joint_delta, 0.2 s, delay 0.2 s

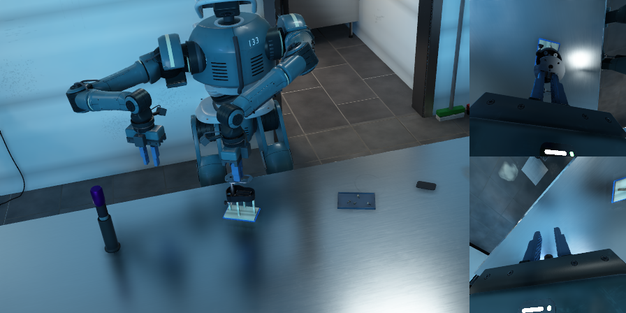R joints 63 74 -54 120 -91 102 -105, 372 -337 172, 0 0 -100, 52 85 0, 26. L joints 103 -9 -114 59 -64 77 -56, 497 -88 141, -1 1 -100, -88 47 2, 14. Torso joints 338. Base. Camera 1921 -257 1130, -84 10 -54, 18 98 -10

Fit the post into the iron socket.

L488499493502492488503516 B500500500
